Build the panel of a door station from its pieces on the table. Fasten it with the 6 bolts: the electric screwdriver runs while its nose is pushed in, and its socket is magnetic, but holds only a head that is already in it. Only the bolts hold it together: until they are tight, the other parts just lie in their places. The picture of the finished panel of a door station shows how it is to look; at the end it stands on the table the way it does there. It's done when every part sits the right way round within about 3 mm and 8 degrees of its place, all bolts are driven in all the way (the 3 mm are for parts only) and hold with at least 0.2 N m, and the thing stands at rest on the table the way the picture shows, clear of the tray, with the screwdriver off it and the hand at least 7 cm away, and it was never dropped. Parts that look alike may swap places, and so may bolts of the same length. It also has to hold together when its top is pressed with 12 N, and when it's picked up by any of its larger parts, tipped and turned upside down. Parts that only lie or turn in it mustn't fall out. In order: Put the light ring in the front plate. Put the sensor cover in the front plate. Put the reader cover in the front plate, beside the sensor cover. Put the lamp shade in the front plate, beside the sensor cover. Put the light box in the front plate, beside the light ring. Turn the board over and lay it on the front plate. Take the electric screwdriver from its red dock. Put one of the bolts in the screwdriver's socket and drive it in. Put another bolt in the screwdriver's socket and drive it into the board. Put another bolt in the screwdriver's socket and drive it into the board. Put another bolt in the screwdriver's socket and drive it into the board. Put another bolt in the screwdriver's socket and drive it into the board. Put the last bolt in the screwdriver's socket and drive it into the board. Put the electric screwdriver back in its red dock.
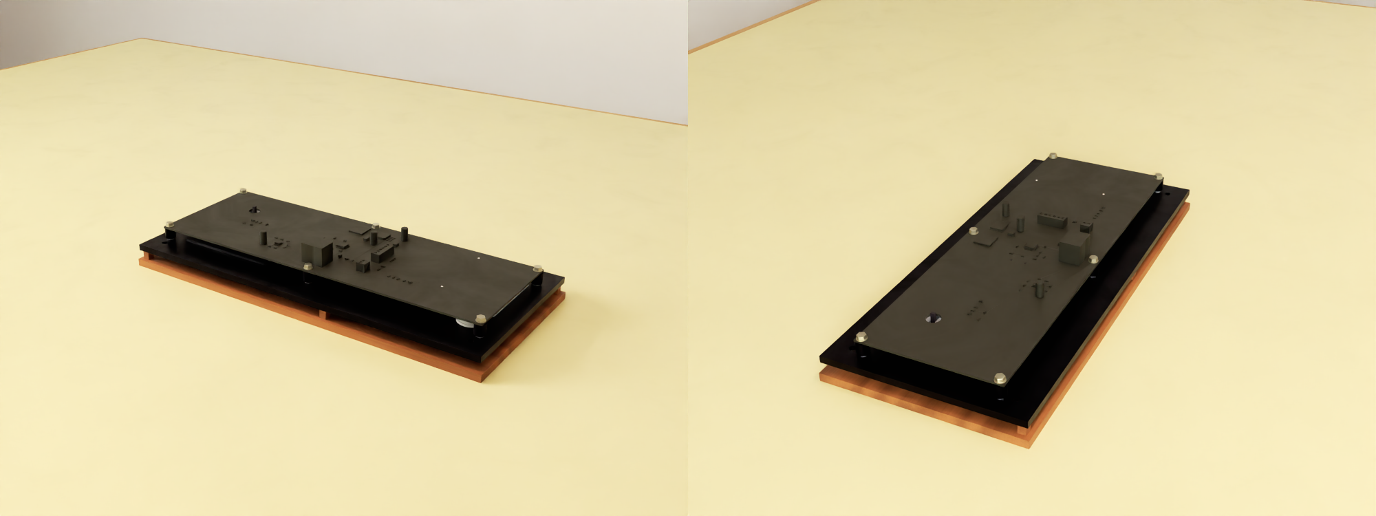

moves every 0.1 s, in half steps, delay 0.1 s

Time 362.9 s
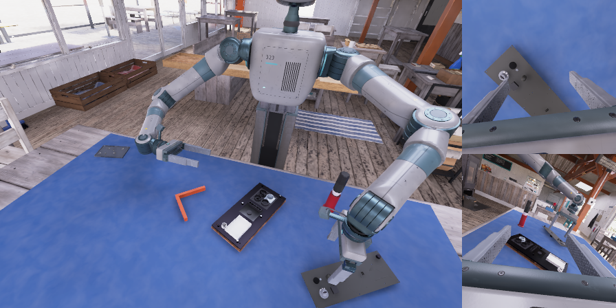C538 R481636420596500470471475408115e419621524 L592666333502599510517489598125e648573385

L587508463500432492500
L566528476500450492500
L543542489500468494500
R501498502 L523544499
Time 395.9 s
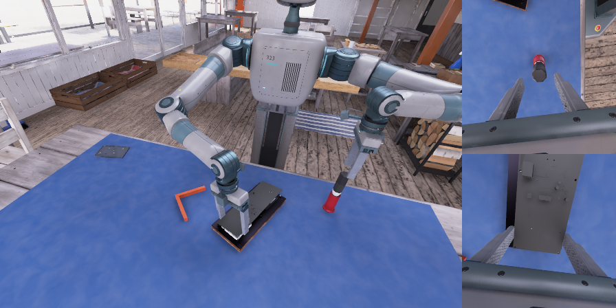C538 R511671368515599492573484434100e449597441 L614628398500600500529500596063e697567412

hold
R502500501
R504500499
R506500498
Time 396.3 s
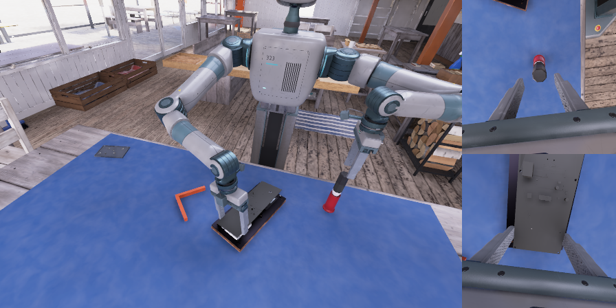C538 R511672368515599492573484434100e449598441 L614628398500600500529500596063e697567412

R505500496
hold
R502502499
R500502500
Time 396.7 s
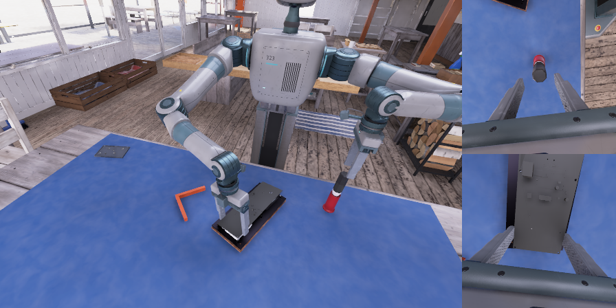C538 R511672368514599492573484433100e450598441 L614628398500600500529500596063e697567412

R501502502500500500500
R499502502502500501500
R497504503503500503500
R495506506506500505500
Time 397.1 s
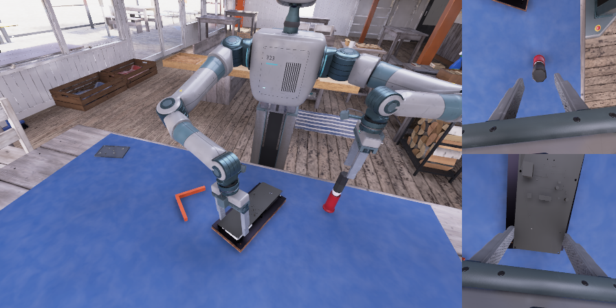C538 R511673368513599493573485433100e451598440 L614628398500600500529500596063e697567412

R495508506509500508500
R497508505509500510500 L499498502
R497504503510500512500
R499504502510500512500
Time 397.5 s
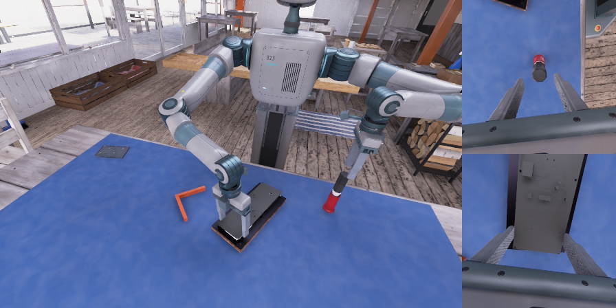C538 R511674368509600497574492433100e455597437 L614629397500600500529500596063e697567412

R499504502510500512500
R499502502507500508500
R499502502504500505500
hold
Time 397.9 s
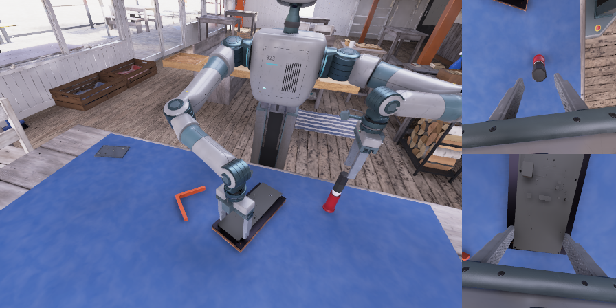C538 R511675368502600502574500433100e459596434 L614629397500600500529500596063e697567412

hold
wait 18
R498498501501500502500
R502498499499498502500
hold
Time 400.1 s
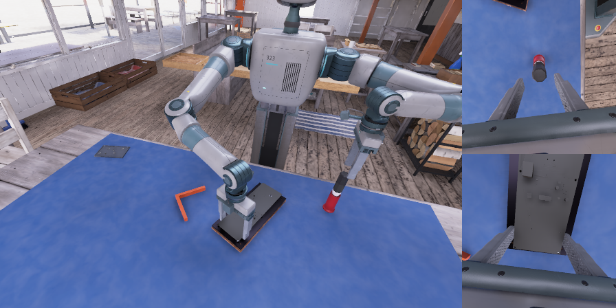C538 R511675368502600503574501433100e460596434 L614628398500600500529500596063e697567412

R502498499497498503500
R502498499
hold
hold
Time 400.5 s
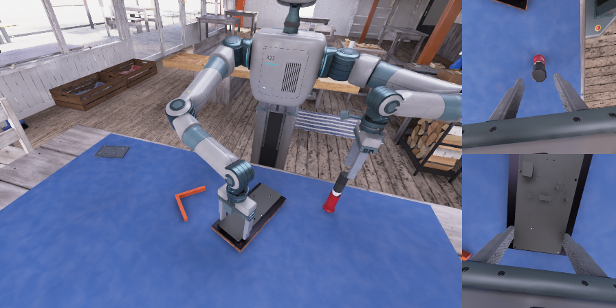C538 R511676368499600502575502433100e460596433 L614628398500600500529500596063e697567412

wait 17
R502498499
R502498499498498499500
R502500499
hold
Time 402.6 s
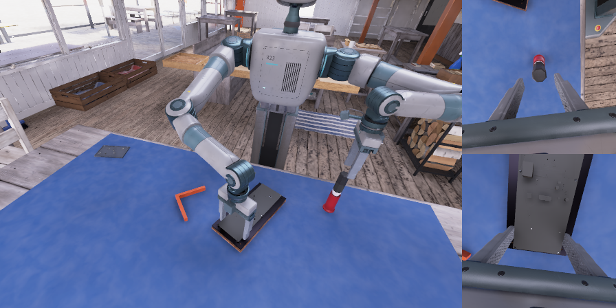C538 R512676368499600501575501434100e460596434 L614628398500600500529500596063e697567412

R502500499
hold
hold
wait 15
R502498499498498499514
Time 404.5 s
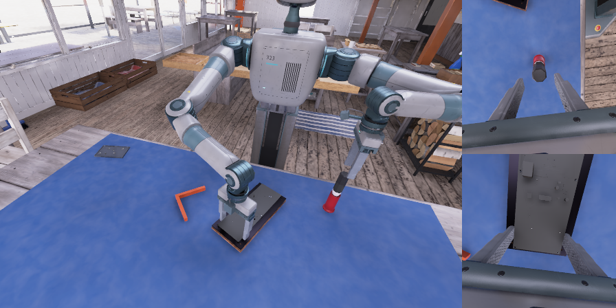C538 R512676368500600502575501434100e460596434 L614628398500600500529500596063e697567412

R502498499498498499512
hold
hold
hold
hold
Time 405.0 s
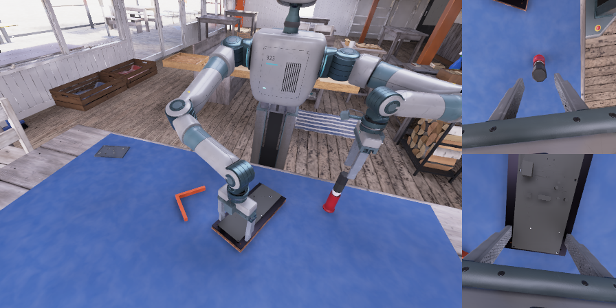C538 R512676368500600501575500434112e460596434 L614628398500600500529500596063e697567412

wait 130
R499496502
R499492502
R497474503
R495452506500502500500
R473438521500504500500
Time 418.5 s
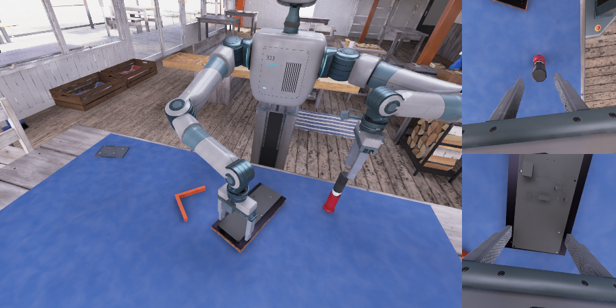C538 R512674368500600500575500434112e459594434 L614629397500600500529500596063e697567412

R445440540500506500500
R415456557500510500500
R400474568500512500488
R393488575502512499500
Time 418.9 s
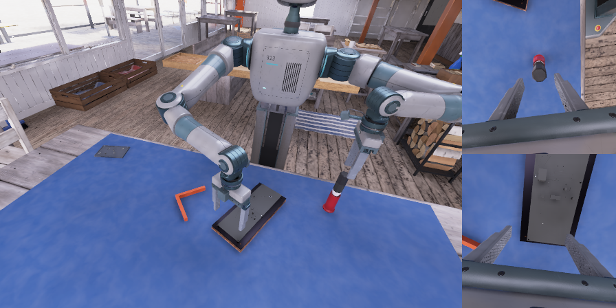C538 R502665374500600500573500431112e445590441 L614628398500600500529500596063e697567412

R393494575502512499500
R391494575502512499500
R392494577502514499500
R392494577502514499500
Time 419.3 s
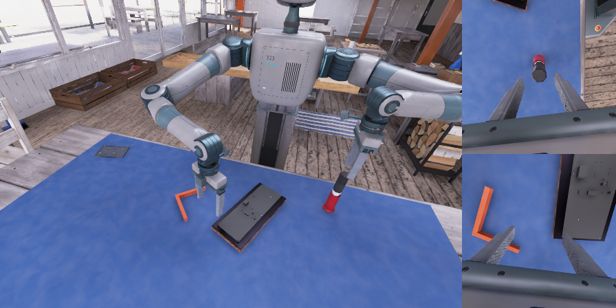C538 R484664386500600500567500426100e429589455 L614628398500600500529500596063e697567412

R392494577500512500500
R392496577500512500500
R391496575500512500500
R391496575502512499500
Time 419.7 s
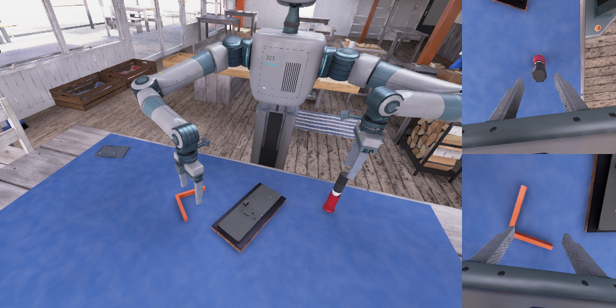C538 R465663400500600500561500421100e416586472 L614628398500600500529500596063e697567412

R391494575502514501500
R392494577502514501500
R392494577500512500500
R394494577500512500500
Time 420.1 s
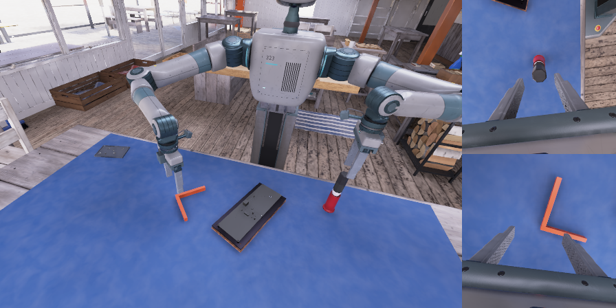C538 R446662412500600500555500416100e407583490 L614628398500600500529500596063e697567412

R394492577500512500500
R394492577500514500500
R394492577500514500500
R393494575500512500500
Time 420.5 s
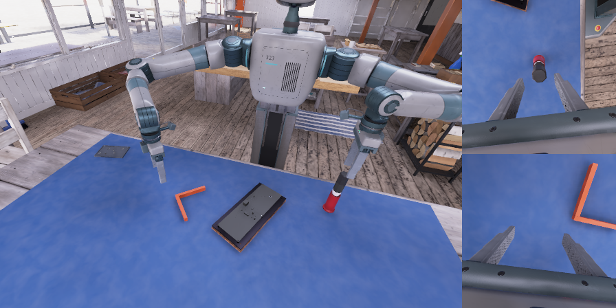C538 R428661425501600500549500413100e402578508 L614628398500600500529500596063e697567412

R393494575501512502500
R393494575501512502500
R394494577501514502500
R391494575500514500500
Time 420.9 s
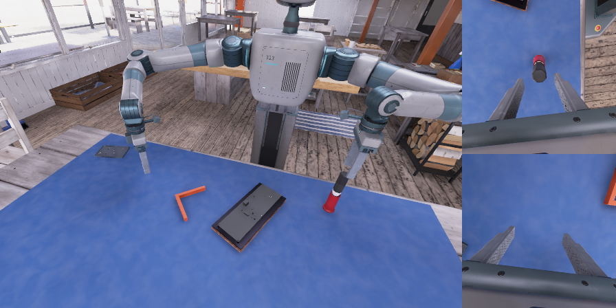C538 R409661438500600500542500409100e400573522 L614628398500600500529500596063e697567412

R392494577500512500500
R392494577500512500500
R391492575501512502500
R391492575501514502500
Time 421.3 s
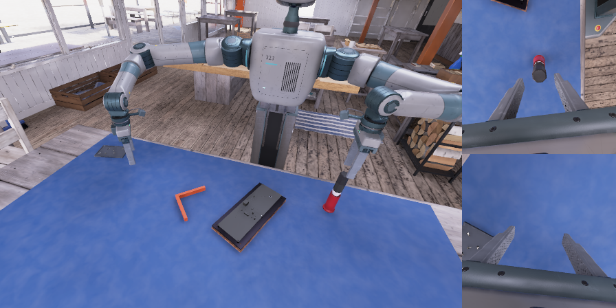C538 R390660451501600500535500406100e400569533 L614628398500600500529500596063e697567412

R393492575501514502500
R393492575500512500500
R394492577500512500500
R395494574501512502500
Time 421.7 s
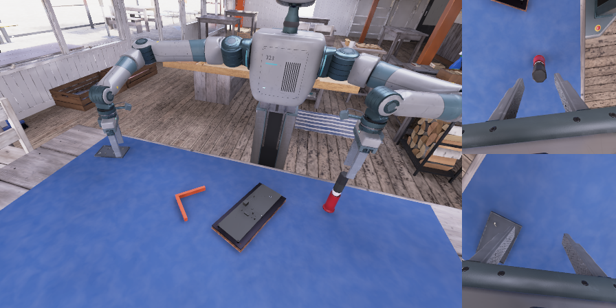C538 R371659464501600500527500404100e401566540 L614628398500600500529500596063e697567412

R396494572501514502500
R407494564501512502500
R420494558501510502500
R439494546501508502500
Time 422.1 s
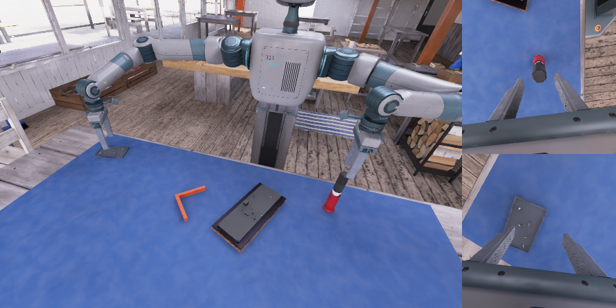C538 R354659475501600500520500402100e401566541 L614628398500600500529500596063e697567412

R454494533
R471494521
R485496513501502502500
R492496509
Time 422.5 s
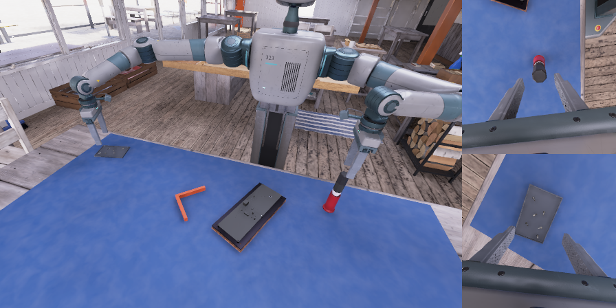C538 R346658481501600500517500402100e401566540 L614628398500600500529500596063e697567412

R494496508
hold
hold
hold
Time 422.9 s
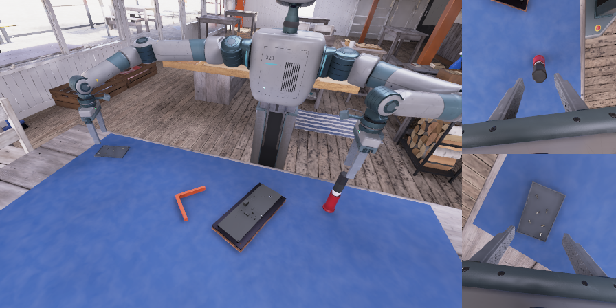C538 R344658482501600501517500401100e401566540 L614628398500600500529500596063e697567412

hold
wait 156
L502500501498502501493
L501512504498506501500
L497528505498512501500
